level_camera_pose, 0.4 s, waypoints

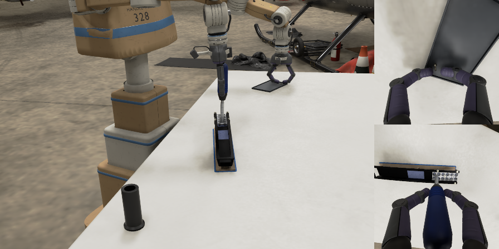R 87 391 1269, 5 100 0, 4 -1 100, 26, tips 0 -21 145, 0 21 146. L 399 555 1843, 0 100 0, -94 0 35, 13, tips 0 15 130, 0 -14 130. Base. Camera 558, -2 37 93, 100 6 0
R522598567505600500504499600026t500500500i500500500 L600639711500600500406500535013t500500500i500500500 B500500500

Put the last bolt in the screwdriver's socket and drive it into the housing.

R521594567504600500504499600011t500516494i500477491 L600639710500600500406500535014t500501500i500499501
